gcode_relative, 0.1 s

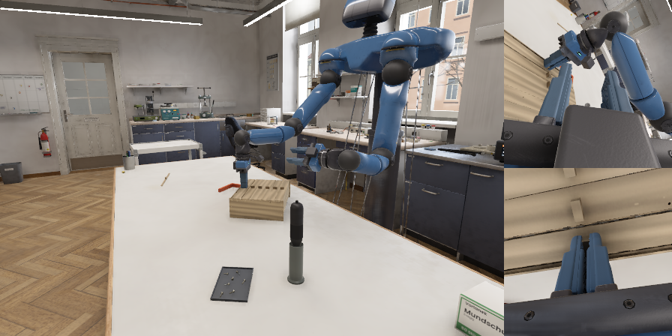R 661 -94 103, -1 1 -100, 60 80 0, 7. L 568 180 282, 47 -88 -2, -57 -32 76, 36. Base. Camera 1171 1149 501, -40 -89 -23, -91 41 -2

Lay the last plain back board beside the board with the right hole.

T1 G91 G1 X-0.6 Y0.2 Z0.0 A0.0 B0.0 C0.0 S0.0
